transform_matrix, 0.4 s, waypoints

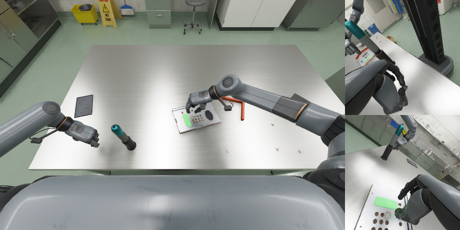R 472 -105 80, -2 15 -99, 8 99 15, 10, tips 17 28 123, 25 65 125, 6 44 75, -13 40 67. L 308 379 44, -9 3 -100, 17 98 2, 0, tips 17 -36 107, 25 -56 109, 6 -45 64, -14 -42 56. Base. Head 0 60. Camera 117 0 649, 50 0 -87, 0 -100 0
right matrix: -0.996 0.085 -0.020 0.472 0.081 0.985 0.150 -0.105 0.033 0.148 -0.988 0.080; gripper: 0.010; thumb: 0.017 0.028 0.123; index: 0.025 0.065 0.125; middle: 0.006 0.044 0.075; ring: -0.013 0.040 0.067
left matrix: -0.981 0.173 -0.085 0.308 0.171 0.985 0.032 0.379 0.089 0.017 -0.996 0.044; gripper: 0.000; thumb: 0.017 -0.036 0.107; index: 0.025 -0.056 0.109; middle: 0.006 -0.045 0.064; ring: -0.014 -0.042 0.056
base: 0.000 0.000 0.000
head: -0.002 1.046

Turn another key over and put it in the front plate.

right matrix: -0.957 0.288 -0.023 0.471 0.259 0.889 0.377 -0.101 0.129 0.355 -0.926 0.090; thumb: 0.017 0.027 0.123; index: 0.025 0.066 0.125
left matrix: -0.896 -0.082 -0.436 0.340 -0.129 0.989 0.078 0.309 0.425 0.127 -0.896 0.068; thumb: 0.018 -0.041 0.105; index: 0.025 -0.051 0.107; ring: -0.013 -0.043 0.056
head: -0.004 1.046
